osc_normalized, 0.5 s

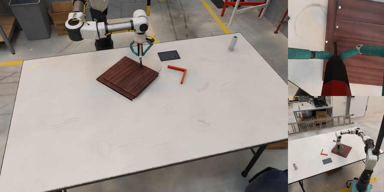R 486 -341 853, 1 -1 -100, -62 -78 0, 18, tips 0 -15 166, 11 7 166, -15 9 166. Base. Camera 903 -1390 1783, -23 61 -76, 93 36 1

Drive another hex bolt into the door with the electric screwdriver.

[0.055, 0.004, 0.070, -0.031, 0.185, -0.002, 0.97, 0.000, 0.000, 0.000, 0.000, 0.000, 0.000, 0.000, 0.000, 0.000, 0.000, 0.000, 0.000]
